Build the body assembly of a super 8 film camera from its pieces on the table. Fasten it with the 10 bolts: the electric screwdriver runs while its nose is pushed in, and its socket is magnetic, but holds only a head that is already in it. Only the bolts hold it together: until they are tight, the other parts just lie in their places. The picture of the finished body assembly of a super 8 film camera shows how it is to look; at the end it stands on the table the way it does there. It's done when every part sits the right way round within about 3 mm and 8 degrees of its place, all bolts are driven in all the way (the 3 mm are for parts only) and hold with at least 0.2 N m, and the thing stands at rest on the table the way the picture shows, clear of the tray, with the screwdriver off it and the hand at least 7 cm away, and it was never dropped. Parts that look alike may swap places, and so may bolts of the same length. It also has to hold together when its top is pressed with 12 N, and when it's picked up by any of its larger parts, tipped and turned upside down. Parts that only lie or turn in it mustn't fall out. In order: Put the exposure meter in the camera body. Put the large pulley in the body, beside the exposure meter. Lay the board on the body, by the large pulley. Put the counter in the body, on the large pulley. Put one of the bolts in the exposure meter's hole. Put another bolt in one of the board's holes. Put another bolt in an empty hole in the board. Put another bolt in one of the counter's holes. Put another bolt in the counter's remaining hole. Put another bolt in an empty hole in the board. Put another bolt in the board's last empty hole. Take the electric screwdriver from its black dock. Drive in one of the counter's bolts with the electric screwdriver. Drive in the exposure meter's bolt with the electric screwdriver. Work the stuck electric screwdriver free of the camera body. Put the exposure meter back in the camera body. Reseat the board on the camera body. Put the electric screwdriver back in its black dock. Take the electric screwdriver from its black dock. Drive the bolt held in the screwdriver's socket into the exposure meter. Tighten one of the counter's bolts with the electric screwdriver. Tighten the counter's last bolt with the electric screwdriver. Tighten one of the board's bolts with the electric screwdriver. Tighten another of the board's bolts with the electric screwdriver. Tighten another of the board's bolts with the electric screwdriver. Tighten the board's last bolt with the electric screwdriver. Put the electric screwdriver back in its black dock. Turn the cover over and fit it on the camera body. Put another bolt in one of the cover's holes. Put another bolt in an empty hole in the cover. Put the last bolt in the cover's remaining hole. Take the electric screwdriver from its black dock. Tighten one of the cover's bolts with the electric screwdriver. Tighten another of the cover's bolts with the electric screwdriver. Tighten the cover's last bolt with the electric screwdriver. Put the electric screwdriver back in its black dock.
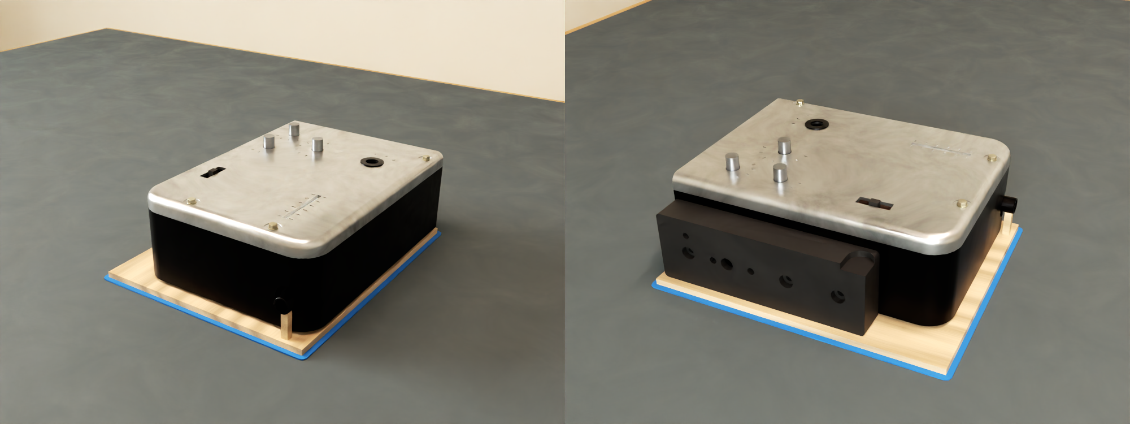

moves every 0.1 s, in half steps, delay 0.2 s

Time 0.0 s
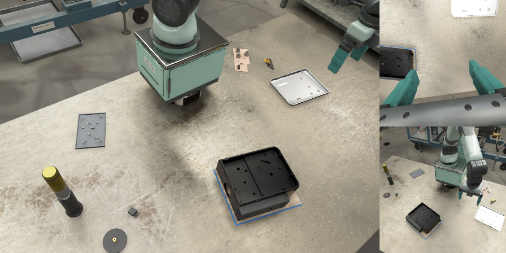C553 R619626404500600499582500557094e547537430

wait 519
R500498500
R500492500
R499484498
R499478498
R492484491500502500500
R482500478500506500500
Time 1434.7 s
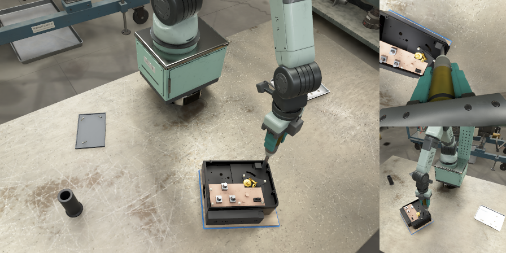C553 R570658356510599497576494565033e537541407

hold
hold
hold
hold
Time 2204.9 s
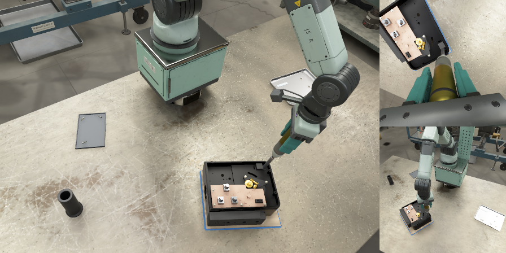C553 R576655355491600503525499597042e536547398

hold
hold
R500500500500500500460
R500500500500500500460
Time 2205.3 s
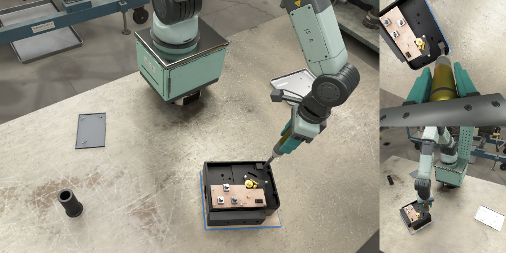C553 R576655355491600503525499597042e536547398

R500500500500500500460
R500500500500500500490
R500500500500500500490
R500500500500500500490
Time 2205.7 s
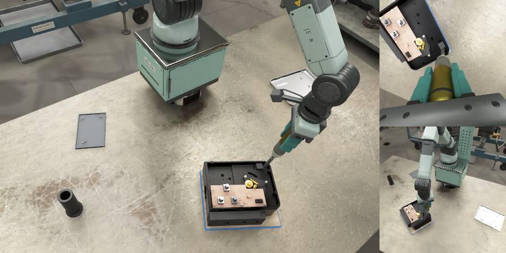C553 R576655355491600503525499597033e536547398

hold
hold
hold
hold
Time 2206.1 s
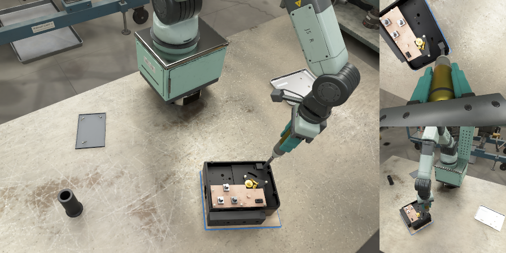C553 R576655355491600503525499597033e536547398

R500498500
hold
hold
hold
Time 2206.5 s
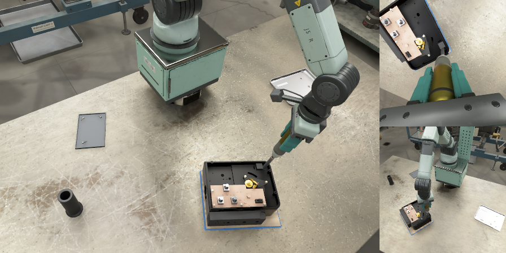C553 R576655355491600503525499597033e536547398

hold
hold
hold
hold
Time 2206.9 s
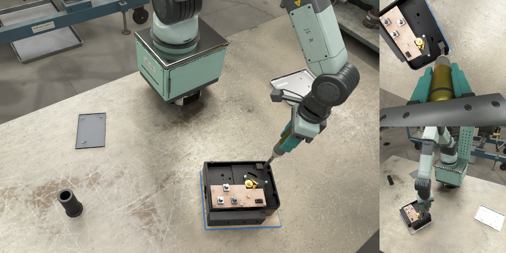C553 R576655355491600503525499597033e536547398

hold
hold
hold
hold
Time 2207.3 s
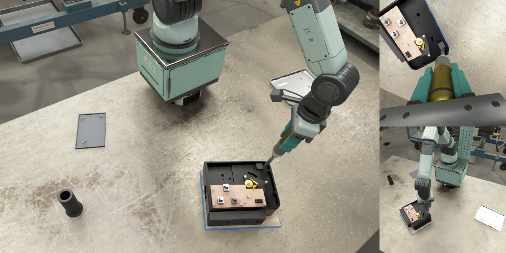C553 R576655355491600503525499597033e536547398

hold
hold
hold
hold
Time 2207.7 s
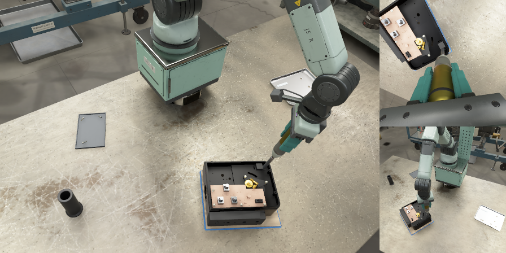C553 R576655355491600503525499597033e536547398

hold
hold
R500500500
R500498500
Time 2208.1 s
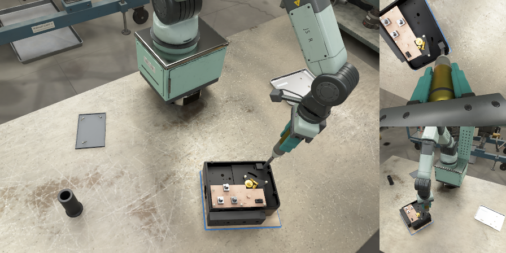C553 R576655355491600503525499597033e536546398

R499498503498500501500
R502498503497500502500
R504498502497500507500
R507500500498500508500
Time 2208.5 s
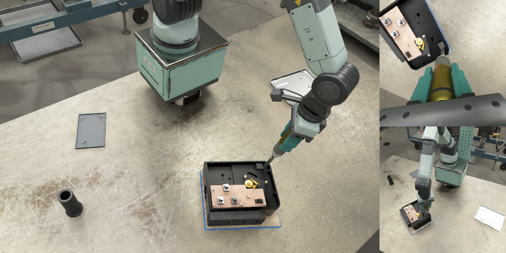C553 R576655355490600502525501597033e537546399

hold
hold
R498498501498500501500
R495498503496500498500
